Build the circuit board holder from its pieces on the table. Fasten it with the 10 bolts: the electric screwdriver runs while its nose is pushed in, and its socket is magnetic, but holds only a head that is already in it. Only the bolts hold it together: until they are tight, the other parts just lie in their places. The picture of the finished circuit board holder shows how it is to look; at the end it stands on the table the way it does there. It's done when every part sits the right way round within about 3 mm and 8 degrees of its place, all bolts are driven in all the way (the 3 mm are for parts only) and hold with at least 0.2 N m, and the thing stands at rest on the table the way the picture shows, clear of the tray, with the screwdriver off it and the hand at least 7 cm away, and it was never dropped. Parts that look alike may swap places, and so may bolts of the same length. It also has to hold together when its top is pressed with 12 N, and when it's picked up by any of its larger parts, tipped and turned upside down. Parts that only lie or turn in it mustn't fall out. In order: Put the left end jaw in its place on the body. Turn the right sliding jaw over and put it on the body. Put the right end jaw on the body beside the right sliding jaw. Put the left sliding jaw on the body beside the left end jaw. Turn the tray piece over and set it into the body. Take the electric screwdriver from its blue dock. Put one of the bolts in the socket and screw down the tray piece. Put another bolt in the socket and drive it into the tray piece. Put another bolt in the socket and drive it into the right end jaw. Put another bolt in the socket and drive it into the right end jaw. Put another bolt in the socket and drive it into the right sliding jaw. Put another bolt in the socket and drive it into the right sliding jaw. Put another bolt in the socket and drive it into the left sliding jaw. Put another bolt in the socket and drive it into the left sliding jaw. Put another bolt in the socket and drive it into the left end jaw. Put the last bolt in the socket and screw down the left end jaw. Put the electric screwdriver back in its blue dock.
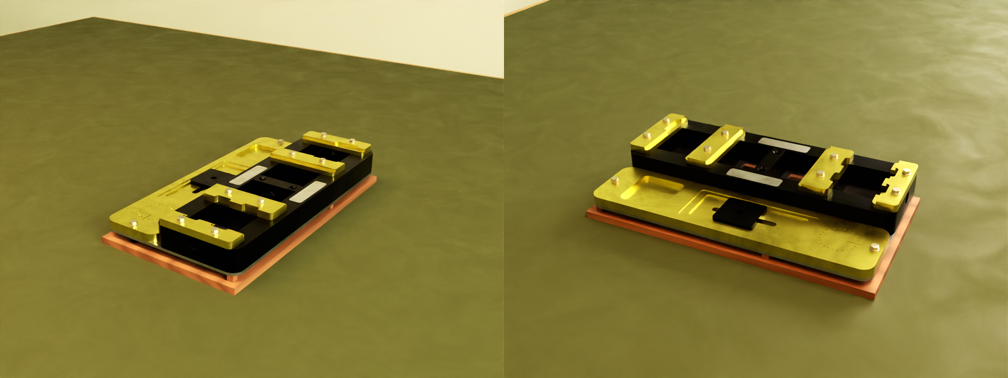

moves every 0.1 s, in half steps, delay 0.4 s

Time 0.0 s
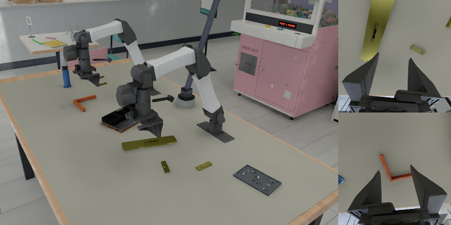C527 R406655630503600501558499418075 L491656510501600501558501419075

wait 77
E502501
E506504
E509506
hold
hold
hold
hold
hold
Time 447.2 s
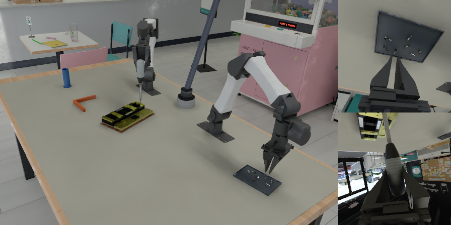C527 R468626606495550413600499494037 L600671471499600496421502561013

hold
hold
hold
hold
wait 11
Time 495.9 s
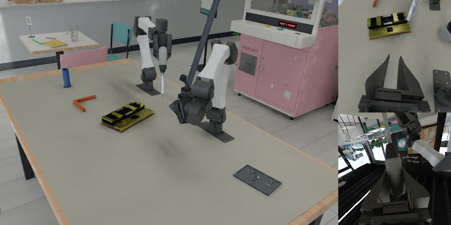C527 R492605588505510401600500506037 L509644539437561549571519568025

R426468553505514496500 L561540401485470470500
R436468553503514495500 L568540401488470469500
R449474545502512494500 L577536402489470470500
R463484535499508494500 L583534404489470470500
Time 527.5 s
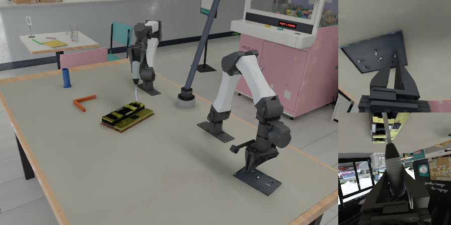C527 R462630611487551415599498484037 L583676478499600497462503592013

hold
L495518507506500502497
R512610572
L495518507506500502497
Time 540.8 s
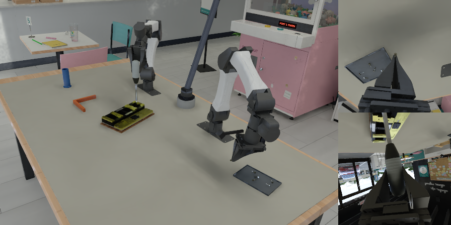C527 R462625610488549413599498485037 L563667484482598501486497599002

R579400413444484502500 L418476560503534527500
R588396425442484498500 L421476559503534527500
R597398436443486494500 L426476563503534527500
R599402450446486489500 L431472566503534527500
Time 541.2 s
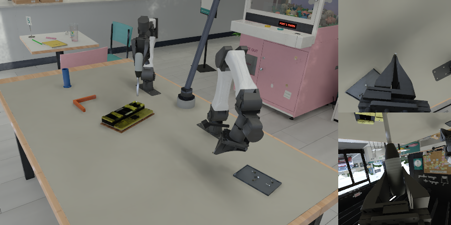C527 R470615598493535407600501493037 L547664492468595507509495599002

R593406466449486486500 L433472570503534527500
R578406477453488484500 L435470574505534528500
R555410488460492484500 L439470579505532528500
R536416494464496485500 L442468582505532528500
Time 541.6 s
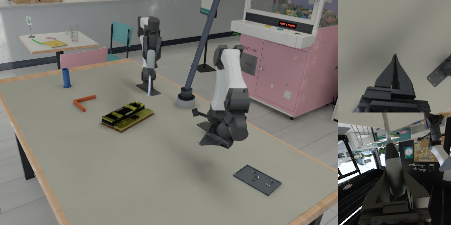C527 R487607587503515401600501503037 L534660502456588517531497595002

L448468583505532528500
L454466582506532529500
R502430497 L460464584508530530500
L464462585508530530500
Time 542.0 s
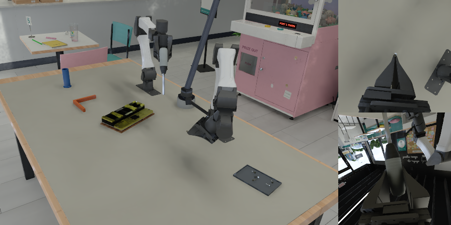C527 R498603585510504401600498509037 L522655516447579530550501587002

L470460587508528530500
L474458585508528530500
L477462584506526529500
L474468585505522528500
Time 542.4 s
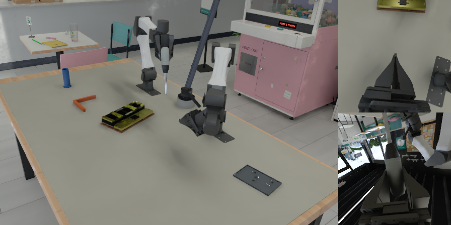C527 R499603585510503401599497510037 L515649530441567544565509575002

L473476584507516522500
L471480575507512515500
L472486564
L473490555504504505500
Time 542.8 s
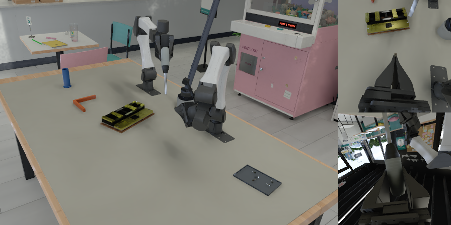C527 R499603585510503401599497510037 L510643545438554557575518564002

L478496545
L482500536503502502500
L485500528504502501500
L489498522
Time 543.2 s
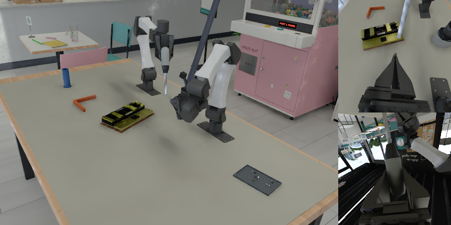C527 R499603585510503401599497510037 L505640558438549562577522560002

L494496515
hold
hold
hold
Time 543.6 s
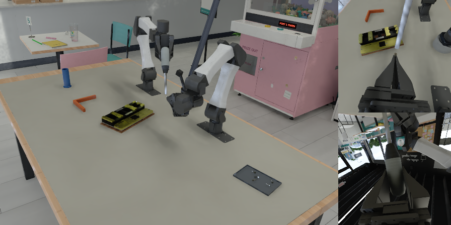C527 R499603585510503401599497510037 L502640563439548563578521559002

hold
hold
hold
hold
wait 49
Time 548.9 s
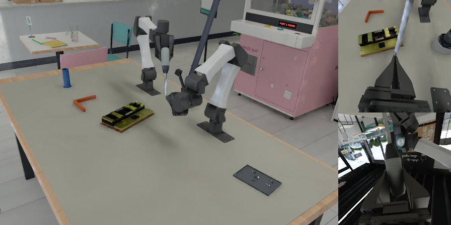C527 R499603585510503401599497510037 L501640564439548563578521559002

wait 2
L498498506
L499498512
L498496513
L499494512
L497490508
L498486506
R501434498477500491500 L498482503503502502500
R498440499479500492500 L498478503504504505500
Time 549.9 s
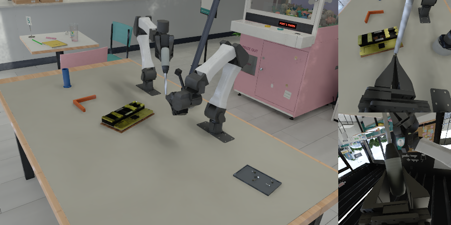C527 R499603585510503401599497510037 L501639565439548563578521559002

R498450499483500493500 L497472505506504509500
R501462498486500495500 L495470507507502510500
R501466498488500496500 L495468507
hold
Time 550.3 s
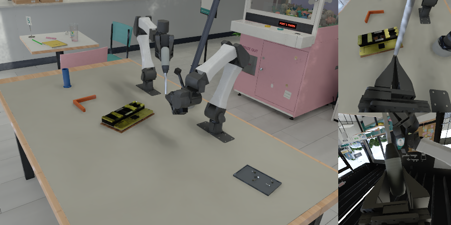C527 R499603585510503401599497510037 L501639565440548563578520559002

R500466497 L495468507506502512500
hold
hold
hold
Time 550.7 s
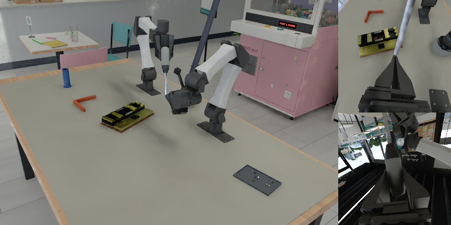C527 R499603585510503400600498510037 L501639565440548564578519559002

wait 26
R501474498491500496500 L497466508508504513500
R503504500500500500500 L496452512513504516500
R503538500512500504500 L496434517521504519500
R503574502524498507500 L495416521528506527500
R504602505534498512500 L497402522531508532500
R505606506535498513500 L495400521
R502596504532500510500 L493408517
R503560500520500507500 L495430511519502526500
R505520496506500502500 L495450507512502518500
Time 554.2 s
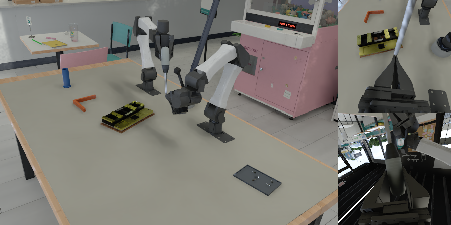C527 R499604585510503401599498510037 L501638566440547565579518559002

R503476500491500496500 L495470504505500511500
R500444500481500492500 L495482504501500506500
R502438501479498492500 L495484504500500503500
R503438502479498492500
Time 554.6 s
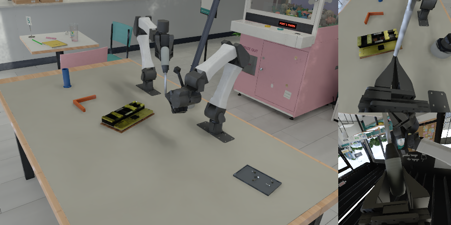C527 R499603585509503400600498509037 L501637566440547565579518559002

hold
L499484504
hold
hold
